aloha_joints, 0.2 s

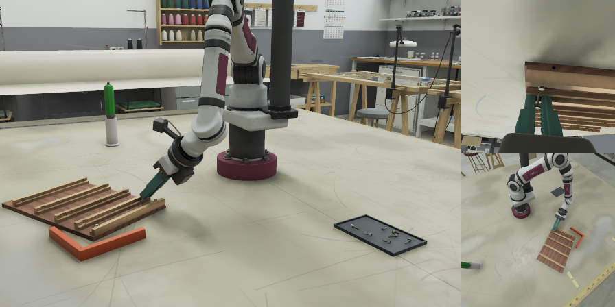R joints -50 51 109 -72 65 -41, 328 139 34, 36 -62 -70, 86 50 0, 6. Camera 574 1058 379, -43 -87 -26, -90 44 0
[-0.876, 0.885, 1.905, -1.263, 1.131, -0.716, 0.08]

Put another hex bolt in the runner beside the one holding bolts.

[-0.876, 0.888, 1.905, -1.264, 1.129, -0.713, 0.00]
